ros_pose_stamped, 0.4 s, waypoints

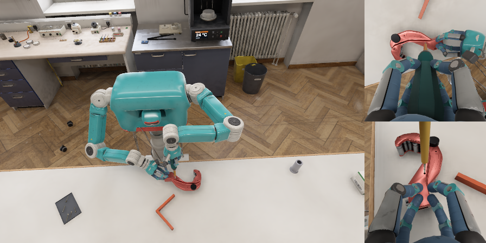R 373 75 824, 22 79 -57, 58 -58 -58, 15, tips 0 -14 123, 14 0 123, 0 14 123, -14 0 123. L 387 129 1000, 1 -1 -100, 42 -91 1, 25, tips 0 20 123, 19 0 123, 0 -18 123, -20 0 123. Base. Camera 956 196 1930, -67 -1 -74, 2 100 -4
right_pose: {position: {x: 0.3726, y: 0.0747, z: 0.8239}, orientation: {x: -0.857, y: -0.229, z: -0.232, w: 0.399}}
right_gripper: {position: 0.0149}
right_thumb: {thumb_x: 0.0000, thumb_y: -0.0142, thumb_z: 0.1230}
right_index: {index_x: 0.0143, index_y: 0.0000, index_z: 0.1229}
right_middle: {middle_x: 0.0000, middle_y: 0.0141, middle_z: 0.1230}
right_ring: {ring_x: -0.0142, ring_y: 0.0000, ring_z: 0.1232}
left_pose: {position: {x: 0.3872, y: 0.1289, z: 0.9999}, orientation: {x: 0.977, y: 0.215, z: 0.003, w: 0.007}}
left_gripper: {position: 0.0248}
left_thumb: {thumb_x: 0.0000, thumb_y: 0.0197, thumb_z: 0.1225}
left_index: {index_x: 0.0192, index_y: 0.0000, index_z: 0.1230}
left_middle: {middle_x: 0.0000, middle_y: -0.0185, middle_z: 0.1226}
left_ring: {ring_x: -0.0195, ring_y: 0.0000, ring_z: 0.1227}
base: {forward: 0.0000, left: 0.0000, turn_left: 0.000}

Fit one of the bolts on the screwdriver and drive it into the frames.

right_pose: {position: {x: 0.3725, y: 0.0746, z: 0.8240}, orientation: {x: -0.857, y: -0.229, z: -0.232, w: 0.399}}
right_gripper: {position: 0.0153}
right_thumb: {thumb_x: 0.0000, thumb_y: -0.0144, thumb_z: 0.1230}
right_index: {index_x: 0.0142, index_y: 0.0000, index_z: 0.1230}
right_middle: {middle_x: 0.0000, middle_y: 0.0145, middle_z: 0.1231}
right_ring: {ring_x: -0.0145, ring_y: 0.0000, ring_z: 0.1233}
left_pose: {position: {x: 0.3867, y: 0.1290, z: 0.9990}, orientation: {x: 0.977, y: 0.215, z: 0.002, w: 0.007}}
left_gripper: {position: 0.0102}
left_thumb: {thumb_x: 0.0000, thumb_y: 0.0016, thumb_z: 0.1133}
left_index: {index_x: -0.0088, index_y: -0.0020, index_z: 0.1060}
left_middle: {middle_x: -0.0010, middle_y: 0.0085, middle_z: 0.1056}
left_ring: {ring_x: 0.0084, ring_y: -0.0020, ring_z: 0.1057}
base: {forward: 0.0002, left: 0.0000, turn_left: 0.000}
